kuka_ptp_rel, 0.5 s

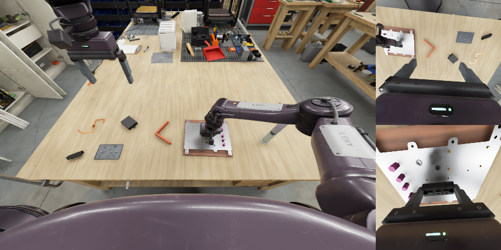R joints 78 30 -108 88 -58 -22 148, 524 -123 69, 25 -1 -97, 4 100 0, 76. L joints 152 33 -136 96 -84 48 135, 476 244 486, 0 0 -100, 0 100 0, 110. Torso joints 789. Base. Head 0 55. Camera 129 1 729, 57 0 -82, 0 -100 0

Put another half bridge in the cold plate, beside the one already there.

R: PTP_REL {A1 0.05, A2 -0.26, A3 -0.65, A4 -0.36, A5 0.63, A6 0.20, A7 -0.03}
R: GRIP(66.5)
